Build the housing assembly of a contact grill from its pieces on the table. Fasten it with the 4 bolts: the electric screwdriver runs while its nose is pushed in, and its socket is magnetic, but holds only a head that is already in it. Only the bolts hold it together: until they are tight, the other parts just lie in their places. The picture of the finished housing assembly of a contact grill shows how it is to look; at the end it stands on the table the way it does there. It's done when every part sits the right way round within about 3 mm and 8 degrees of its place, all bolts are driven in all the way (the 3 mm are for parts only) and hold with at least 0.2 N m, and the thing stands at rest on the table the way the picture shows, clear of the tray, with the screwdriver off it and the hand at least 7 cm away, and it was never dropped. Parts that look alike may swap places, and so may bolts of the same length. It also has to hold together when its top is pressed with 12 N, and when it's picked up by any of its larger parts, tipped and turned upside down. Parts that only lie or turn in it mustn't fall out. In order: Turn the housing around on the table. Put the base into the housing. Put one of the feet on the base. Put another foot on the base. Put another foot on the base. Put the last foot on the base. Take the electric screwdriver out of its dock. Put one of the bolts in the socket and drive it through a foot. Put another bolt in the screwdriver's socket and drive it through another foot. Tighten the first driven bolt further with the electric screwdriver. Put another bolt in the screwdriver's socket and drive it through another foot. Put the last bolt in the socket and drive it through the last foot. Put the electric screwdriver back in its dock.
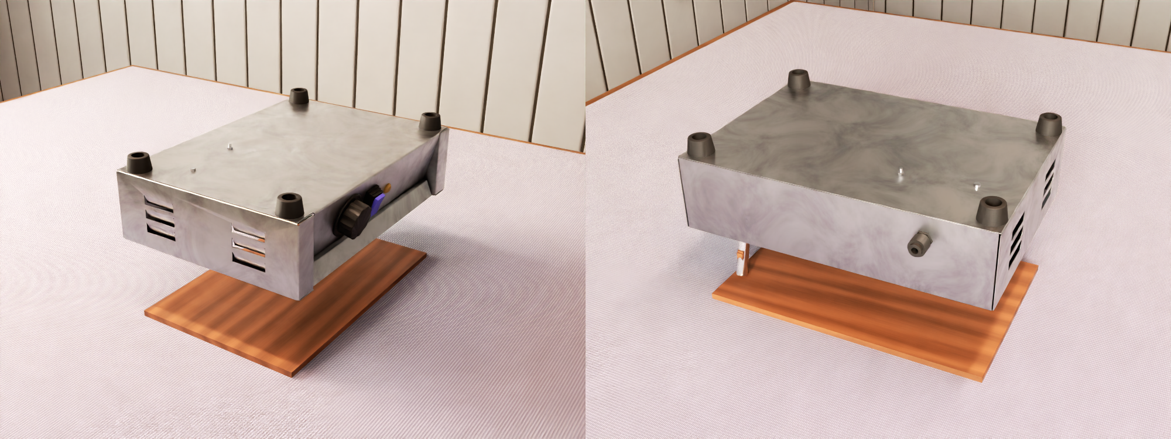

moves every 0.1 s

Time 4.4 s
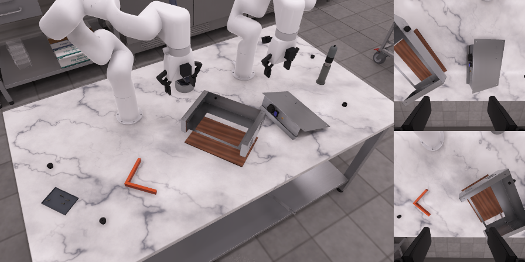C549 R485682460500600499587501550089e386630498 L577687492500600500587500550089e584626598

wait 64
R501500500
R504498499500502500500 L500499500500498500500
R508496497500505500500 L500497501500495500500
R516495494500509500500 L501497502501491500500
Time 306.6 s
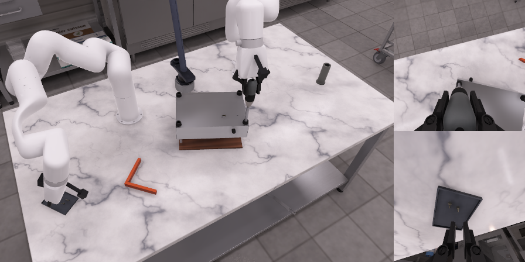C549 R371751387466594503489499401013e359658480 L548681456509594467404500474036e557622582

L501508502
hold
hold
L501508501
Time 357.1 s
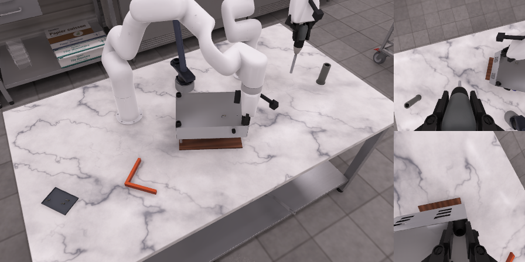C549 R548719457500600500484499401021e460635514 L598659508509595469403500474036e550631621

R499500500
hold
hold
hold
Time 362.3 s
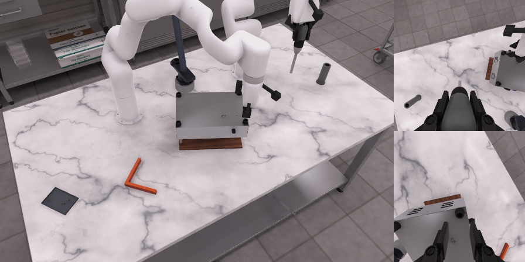C549 R547707458498600500483500401036e457633512 L598659508509595469403500474036e550631621

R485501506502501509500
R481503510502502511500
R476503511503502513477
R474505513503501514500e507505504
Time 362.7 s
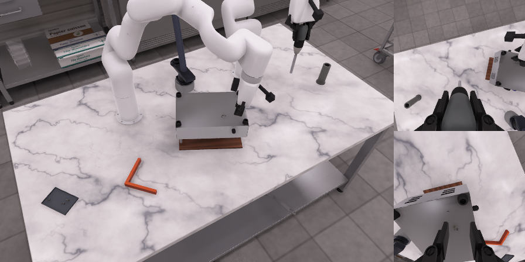C549 R539708461483598503481500402036e458634513 L598659508509595469403500474036e550631621

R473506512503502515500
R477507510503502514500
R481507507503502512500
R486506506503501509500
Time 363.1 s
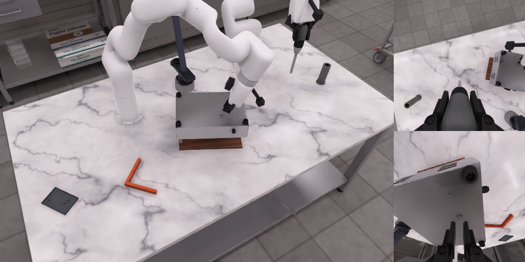C549 R529711465464593507479500402013e461636514 L598659508509595469403500474036e550631621

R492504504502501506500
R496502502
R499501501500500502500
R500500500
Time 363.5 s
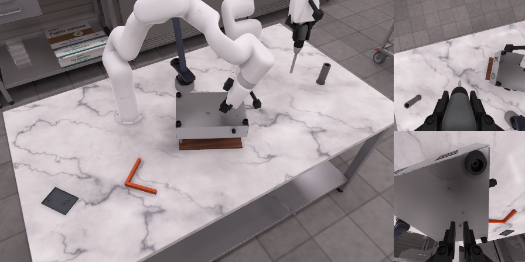C549 R526712466459591509478500402013e463637514 L598659508509595469403500474036e550631621

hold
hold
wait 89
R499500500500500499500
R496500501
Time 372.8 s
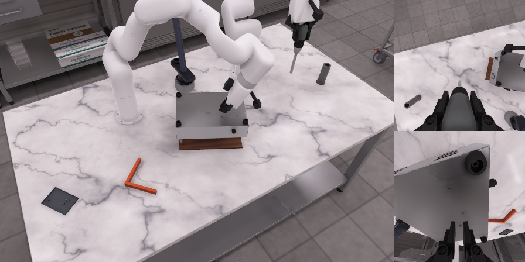C549 R526712467458591509478500402013e463637514 L598659508509595469403500474036e550631621

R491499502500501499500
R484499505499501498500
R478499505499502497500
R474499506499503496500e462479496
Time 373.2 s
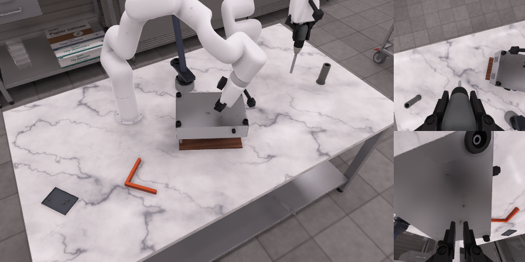C549 R520712468461592509476500403013e454632514 L598659508509595469403500474036e550631621

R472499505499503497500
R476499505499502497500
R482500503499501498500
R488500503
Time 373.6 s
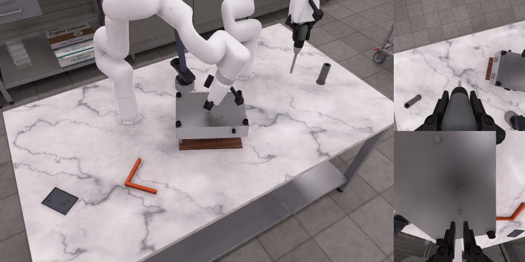C549 R510712470466594509473500404013e438624507 L598659508509595469403500474036e550631621

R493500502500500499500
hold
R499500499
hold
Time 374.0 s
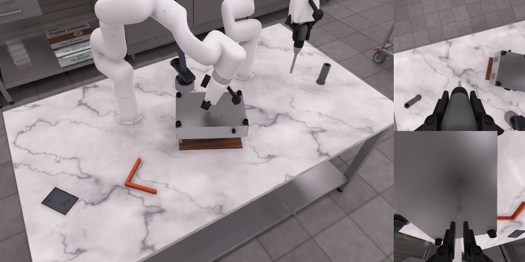C549 R508712470467594509473500404013e434623503 L598659508509595469403500474036e550631621

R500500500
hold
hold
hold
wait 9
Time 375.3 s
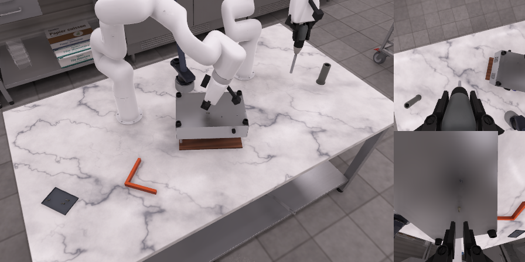C549 R508712470467594509473500404013e434623503 L598659508509595469403500474036e550631621

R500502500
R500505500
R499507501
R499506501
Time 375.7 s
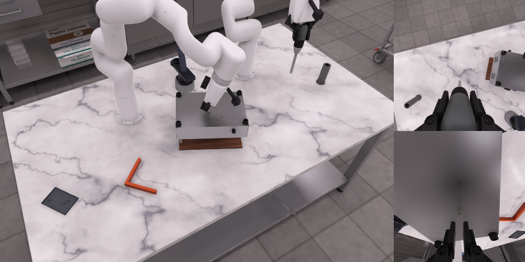C549 R508714470467594509473500404013e434624503 L598659508509595469403500474036e550631621

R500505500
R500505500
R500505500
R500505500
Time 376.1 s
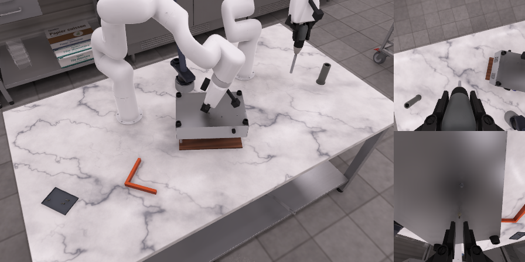C549 R508716470467594509473500404013e435624504 L598659508509595469403500474036e550631621

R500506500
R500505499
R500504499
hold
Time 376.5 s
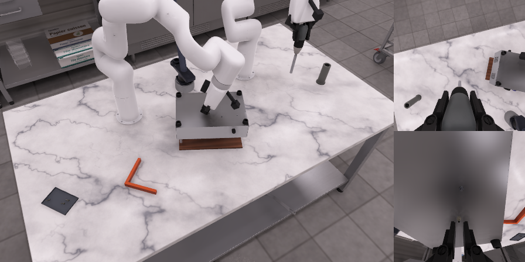C549 R508718470467594509473500404013e436624505 L598659508509595469403500474036e550631621

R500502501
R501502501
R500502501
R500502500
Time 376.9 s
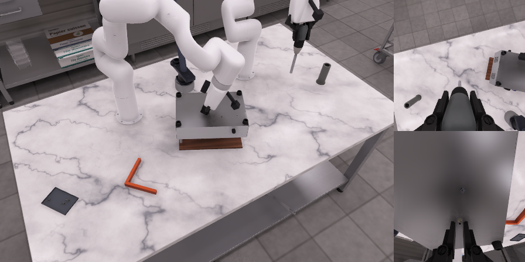C549 R508719471467594509473500404013e437624506 L598659508509595469403500474036e550631621

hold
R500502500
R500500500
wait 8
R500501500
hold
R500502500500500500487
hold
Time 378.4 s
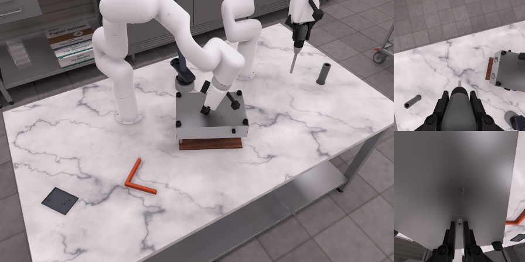C549 R508719470467594509473500404013e437624506 L598659508509595469403500474036e550631621

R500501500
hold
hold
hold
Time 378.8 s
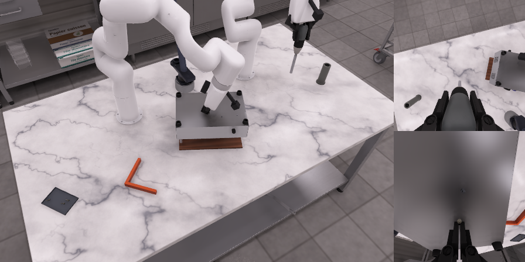C549 R508719471467594509473500404002e437624506 L598659508509595469403500474036e550631621

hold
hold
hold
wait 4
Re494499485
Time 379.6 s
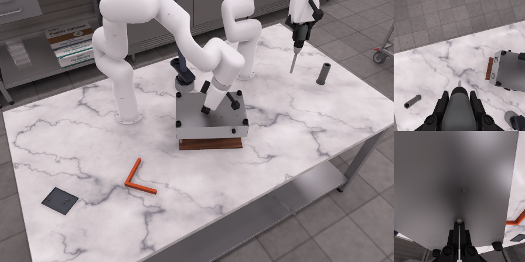C549 R508719470467594509473500404002e437624506 L598659508509595469403500474036e550631621

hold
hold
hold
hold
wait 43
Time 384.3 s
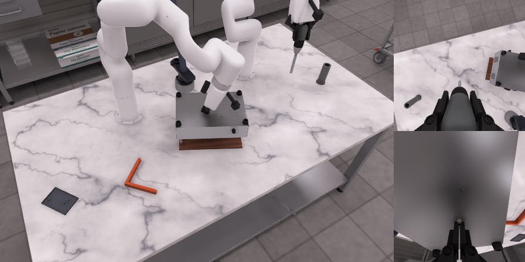C549 R508719470467594509473500404002e435624502 L598659508509595469403500474036e550631621

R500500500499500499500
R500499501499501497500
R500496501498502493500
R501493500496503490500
